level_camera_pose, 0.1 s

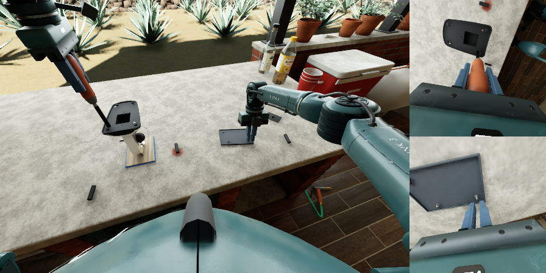R 199 498 458, 3 96 -28, 99 0 10, 10. L -304 186 356, 1 100 1, 27 1 -96, 34. Base. Camera 529, 0 73 68, 100 0 0
R550625364503596472599500510010 L424547339501600501527501404034 B500500500

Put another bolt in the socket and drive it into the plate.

R550625365503596472599500510010 L424548339501600501527501404000
